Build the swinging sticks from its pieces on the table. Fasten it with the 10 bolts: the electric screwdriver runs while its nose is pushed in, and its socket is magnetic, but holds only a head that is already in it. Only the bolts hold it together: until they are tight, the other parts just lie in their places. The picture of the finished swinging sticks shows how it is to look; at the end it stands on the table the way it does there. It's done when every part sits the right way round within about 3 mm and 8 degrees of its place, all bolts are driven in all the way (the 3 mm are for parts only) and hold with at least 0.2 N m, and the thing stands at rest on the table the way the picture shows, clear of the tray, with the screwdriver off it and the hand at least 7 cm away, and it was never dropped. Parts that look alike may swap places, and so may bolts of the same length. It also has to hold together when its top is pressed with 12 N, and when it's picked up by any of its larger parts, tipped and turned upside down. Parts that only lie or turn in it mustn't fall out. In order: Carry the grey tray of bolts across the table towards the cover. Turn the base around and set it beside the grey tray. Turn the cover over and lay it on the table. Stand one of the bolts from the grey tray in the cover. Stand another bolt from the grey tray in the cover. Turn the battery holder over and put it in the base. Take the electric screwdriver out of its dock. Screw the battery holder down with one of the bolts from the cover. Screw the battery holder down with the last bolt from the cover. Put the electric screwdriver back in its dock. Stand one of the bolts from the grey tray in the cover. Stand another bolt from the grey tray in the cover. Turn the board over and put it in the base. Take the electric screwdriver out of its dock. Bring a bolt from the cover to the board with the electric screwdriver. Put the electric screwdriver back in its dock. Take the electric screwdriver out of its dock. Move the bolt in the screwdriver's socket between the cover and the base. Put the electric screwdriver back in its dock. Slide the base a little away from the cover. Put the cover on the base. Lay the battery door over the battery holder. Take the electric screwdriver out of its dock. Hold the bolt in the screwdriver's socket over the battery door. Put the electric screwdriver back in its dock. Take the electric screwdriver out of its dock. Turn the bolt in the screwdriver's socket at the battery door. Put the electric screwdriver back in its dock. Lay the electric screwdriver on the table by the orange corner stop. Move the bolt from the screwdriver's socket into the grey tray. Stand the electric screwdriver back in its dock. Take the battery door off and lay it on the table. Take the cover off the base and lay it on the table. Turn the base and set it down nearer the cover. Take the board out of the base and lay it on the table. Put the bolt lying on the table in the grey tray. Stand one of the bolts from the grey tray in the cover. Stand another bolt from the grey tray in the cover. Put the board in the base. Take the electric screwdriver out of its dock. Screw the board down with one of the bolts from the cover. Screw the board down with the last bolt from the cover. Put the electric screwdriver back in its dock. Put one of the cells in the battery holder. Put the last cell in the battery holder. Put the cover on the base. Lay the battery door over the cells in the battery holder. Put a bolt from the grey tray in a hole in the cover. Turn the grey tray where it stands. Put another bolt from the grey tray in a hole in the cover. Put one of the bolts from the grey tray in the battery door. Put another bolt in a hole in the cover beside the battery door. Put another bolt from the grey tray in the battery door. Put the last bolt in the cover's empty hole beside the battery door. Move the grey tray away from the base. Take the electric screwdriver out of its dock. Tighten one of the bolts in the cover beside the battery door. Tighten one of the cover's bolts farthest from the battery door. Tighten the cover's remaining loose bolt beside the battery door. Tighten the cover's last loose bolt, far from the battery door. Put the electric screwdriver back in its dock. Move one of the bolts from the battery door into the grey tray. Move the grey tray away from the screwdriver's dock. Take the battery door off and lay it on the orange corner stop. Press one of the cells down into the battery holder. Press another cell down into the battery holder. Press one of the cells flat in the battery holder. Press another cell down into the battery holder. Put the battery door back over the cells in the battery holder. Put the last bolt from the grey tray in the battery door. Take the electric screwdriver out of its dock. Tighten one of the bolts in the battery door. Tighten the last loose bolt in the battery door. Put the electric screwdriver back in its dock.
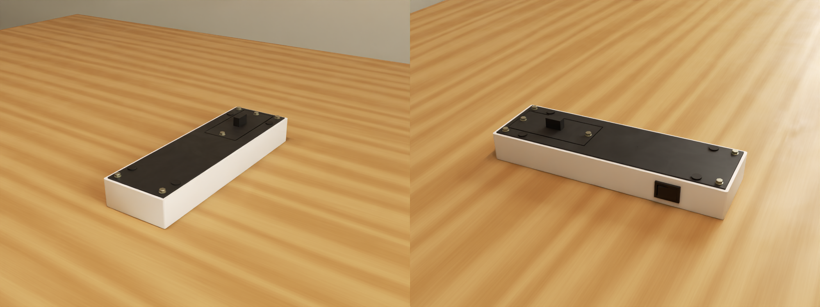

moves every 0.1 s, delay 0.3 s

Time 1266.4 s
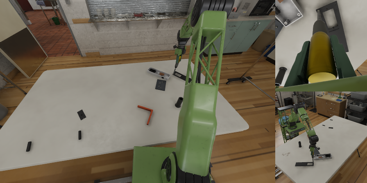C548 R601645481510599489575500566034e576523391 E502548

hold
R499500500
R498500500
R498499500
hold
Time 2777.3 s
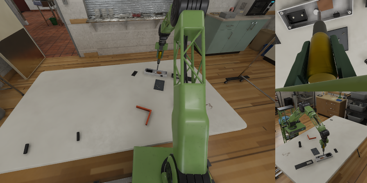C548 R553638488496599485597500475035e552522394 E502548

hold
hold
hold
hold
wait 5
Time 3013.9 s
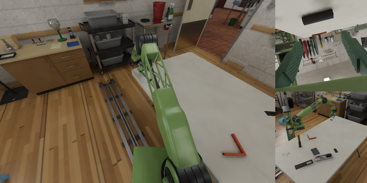C548 R532673460563541434571502570073e512570418 E502548

hold
hold
hold
R501500500
hold
R500500500
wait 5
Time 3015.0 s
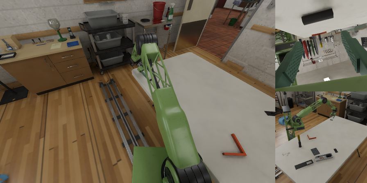C548 R532673460564541434571502570073e512570418 E502548

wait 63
R502504499
R505513497
R506518496500500499500
R504516497
R502513499
R501511500
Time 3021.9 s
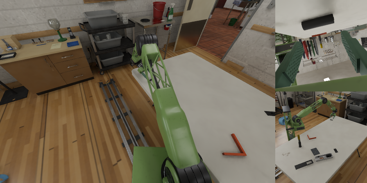C548 R534676460564540434571501570073e513571418 E502548

R500509500
R500506500
R500504500
hold
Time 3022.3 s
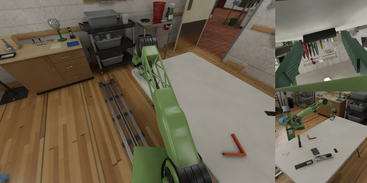C548 R535682459564540434572501570073e513575420 E502548

R500500500500500500479
hold
hold
hold
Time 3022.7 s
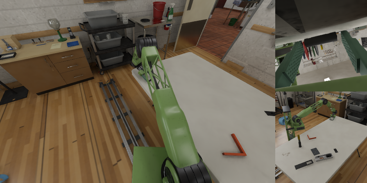C548 R535683459564540434572501570073e513576420 E502548

hold
R500500500500500500494
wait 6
R500493500
R501480501
R501474503499499503500
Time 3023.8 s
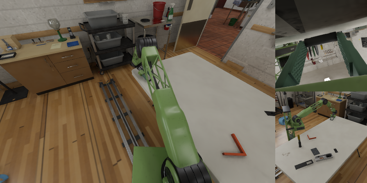C548 R535683459564540434572501570057e513576420 E502548

R501476506498497508500
R501485511498493514500
R502494516497490520500
R503502520497488522500
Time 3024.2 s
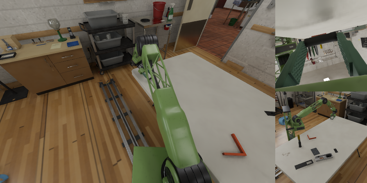C548 R535676460563541434571503570057e513571419 E502548

R504503521497486523500
R503501520498485523500
R503503521498484522500
R503504521499483521500
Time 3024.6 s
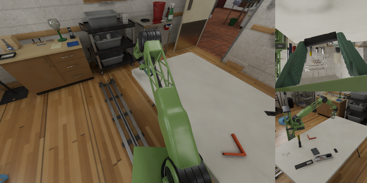C548 R536673466559555441557524579057e517564416 E502548

R502503522500483521500
R502501522500482520500
R502502522501481519500
R503501521502480518500
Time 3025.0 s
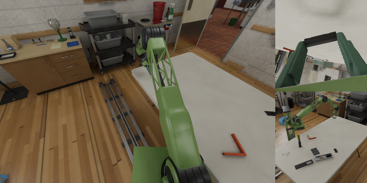C548 R537674476551572453524541588057e522559415 E502548

R503499520502479517500
R502500521503478517500
R502501521504478516500
R502500521504478515500
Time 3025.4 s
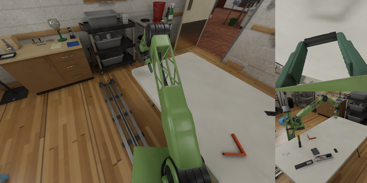C548 R538675486539586467485541590057e527555413 E502548

R502499521505477514500
R502499521506477513500
R503499521507477512500
R503500520507477510500
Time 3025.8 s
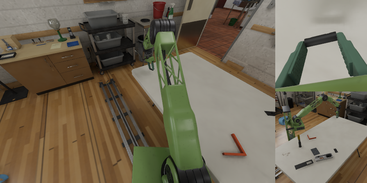C548 R539675495526595483447529580057e533550412 E502548

R503499519508479509500
R502499516507483507500
R500500511505488505500
R498500507503493503500
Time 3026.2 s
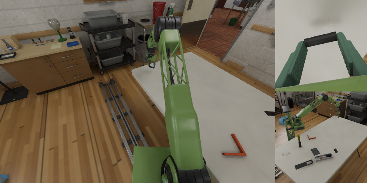C548 R540674505512599499418510557057e539547411 E502548

R499500503502496501500
R500500501
R500500500
hold
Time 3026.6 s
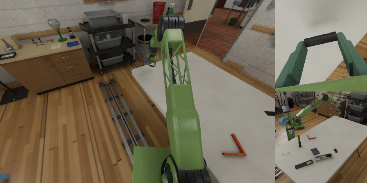C548 R540674511503600509408500540057e542546410 E502548

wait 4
B500500498
B499500493
B499500485
B498499477
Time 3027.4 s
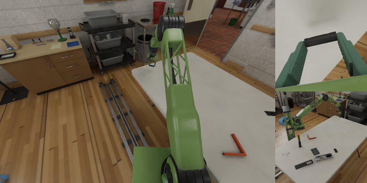C548 R540674511503599510408499539057e542546410 E502548

B498498469
B497498462
B496498456
B496497450
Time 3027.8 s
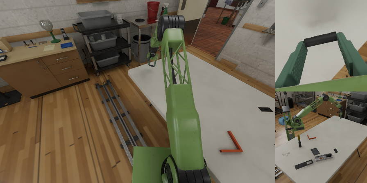C548 R541674511503599510408499539057e540546410 E502548

B496497443
B496496437
B495496433
B494495429
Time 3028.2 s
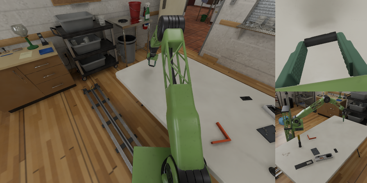C548 R541674511503599510408499539057e538546410 E502548

B495494426
B495494422
B496493420
B496493420
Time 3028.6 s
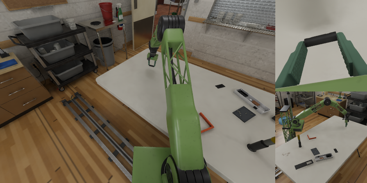C548 R540674511503599510408499539057e537546410 E502548

B495493419
B497492420
B498492421
B497493422
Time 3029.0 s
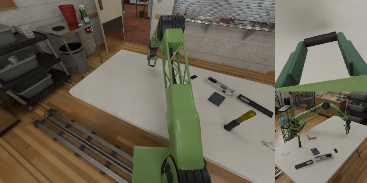C548 R541674511503599510408499539057e537546410 E502548

B498493425
B499493428
B499493432
B500494437
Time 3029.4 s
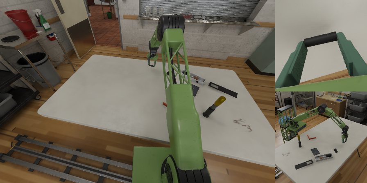C548 R540674511503599510408499539057e537546410 E502548

B500495443
B500495449
B500496455
B500497461
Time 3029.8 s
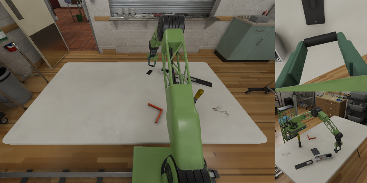C548 R540674511503599510408499539057e538546410 E502548

B501498468
B501498476
B500498484
B500499491
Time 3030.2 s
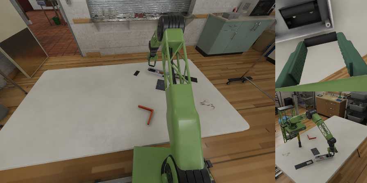C548 R540674511503599510408499539057e540546410 E502548

hold
hold
hold
hold
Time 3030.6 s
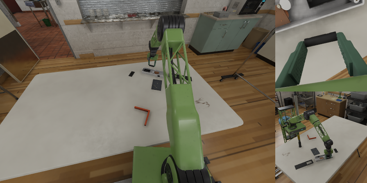C548 R540674511503599510408499539057e542546410 E502548

hold
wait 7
R495501499
R486502498500499500500
R480502498500498500500
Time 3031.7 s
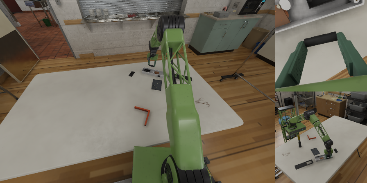C548 R540674511503599510408499539057e542546410 E502548

R481502499500498500500
R487502499500498500500
R493501500
R497499500
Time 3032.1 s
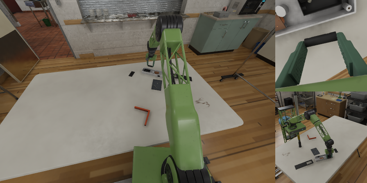C548 R535675510503599510407499537057e539546410 E502548

hold
hold
hold
hold
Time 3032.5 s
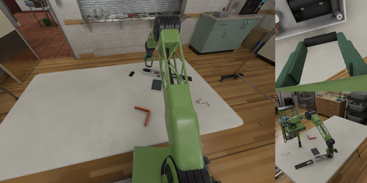C548 R531675510503599510407499536057e537546410 E502548

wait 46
R498500497
R495499488
R492498481
R492498478
R493502481499500500500
R496504489
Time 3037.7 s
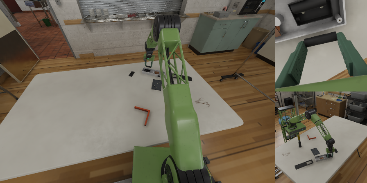C548 R530675508503599510407499536057e536544409 E502548

R498507496
R500506498
R501502499
hold
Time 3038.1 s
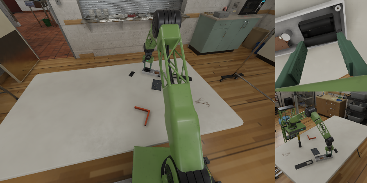C548 R527675500503599510407499536057e534540406 E502548

hold
hold
hold
hold
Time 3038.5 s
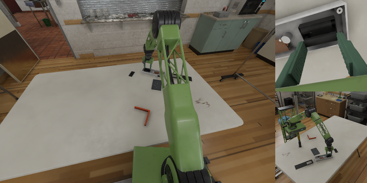C548 R528677500503600509407499536057e534540406 E502548

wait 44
R499501501
R499502501
R499502501
hold
hold
hold
hold
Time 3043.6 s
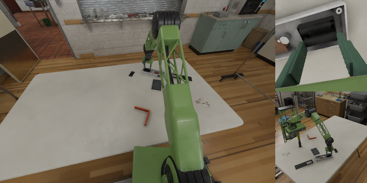C548 R527678500503600509407499536057e534541406 E502548

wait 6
R501499500
hold
R501499500
hold
hold
hold
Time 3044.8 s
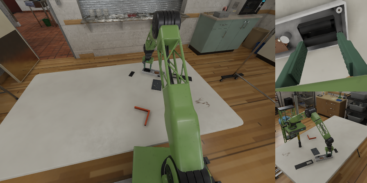C548 R528677500503600509407499536057e534541406 E502548

hold
hold
hold
hold
hold
R499500499
R498499499
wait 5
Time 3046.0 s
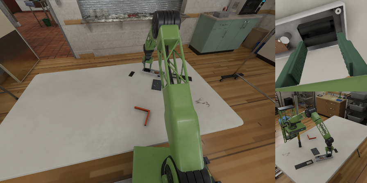C548 R527677500503600509407499536057e534540406 E502548

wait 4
R500501500
R501502500
hold
hold
R500500500
hold
hold
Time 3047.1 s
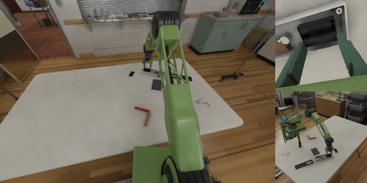C548 R527677500503600509407499536057e534541406 E502548

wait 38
R500501500
R501502500
R501504500
R500504500
R499504500
R500504500
R500505500
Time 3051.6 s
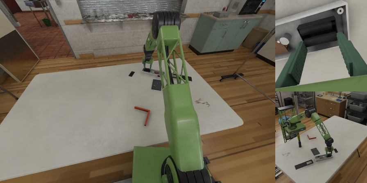C548 R528679500503600509407499536057e534541407 E502548

hold
hold
hold
hold
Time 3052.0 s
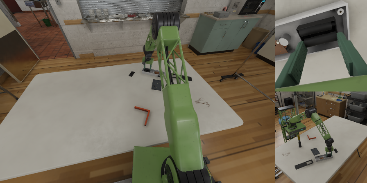C548 R527679500503600509407500536058e534542407 E502548

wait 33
R500501500
R500500500
R500499500
hold
hold
hold
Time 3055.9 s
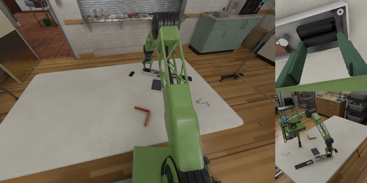C548 R527679500503600509407499536058e534542407 E502548

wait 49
R501500500
hold
hold
hold
hold
hold
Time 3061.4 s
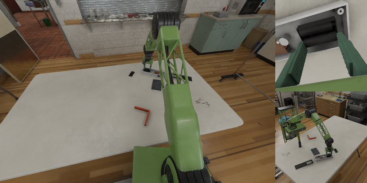C548 R528679500503600509407499536058e534542407 E502548

hold
hold
hold
hold
hold
hold
hold
hold
R500501500
hold
R500501500
R500502500
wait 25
R501502500
hold
hold
hold
hold
hold
hold
hold
hold
hold
hold
hold
R500500500
R500499500
hold
hold
hold
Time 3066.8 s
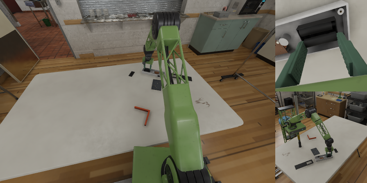C548 R528679500503600509407499536058e534542407 E502548

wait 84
R500500499
R499500499
R499499500500499500500
hold
R500500500
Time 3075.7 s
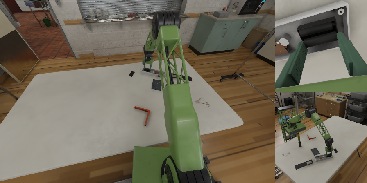C548 R528679500503600509407499536058e534542407 E502548

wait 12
R501500501
hold
hold
hold
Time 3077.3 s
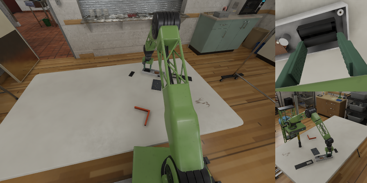C548 R527679500503600509406499535058e534541407 E502548

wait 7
R499500499
hold
hold
hold
hold
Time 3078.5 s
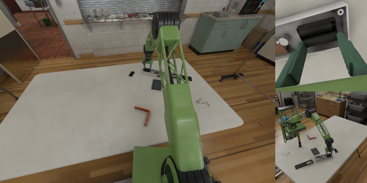C548 R527679500503600509406499535058e534542407 E502548

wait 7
R500501500
R500502500
hold
R499502500
hold
hold
